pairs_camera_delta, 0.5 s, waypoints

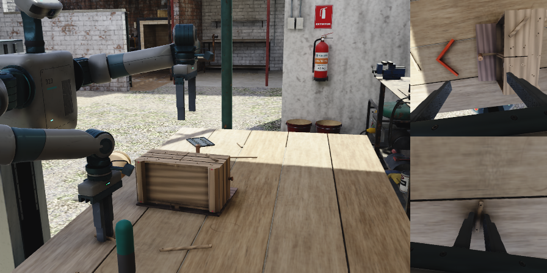R -274 268 1146, 2 97 26, -40 25 -88, 22. L -63 -85 1445, 2 96 27, -23 27 -94, 128. Base. Camera 1329, -2 -96 -26

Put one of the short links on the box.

R: position x=+0 y=+0 z=+0 rotation rx=+0.1 ry=+0.0 rz=+0.0 grip=+3 | L: position x=+0 y=+0 z=+0 | base forward=+0 left=+0 turn_left=+0.0
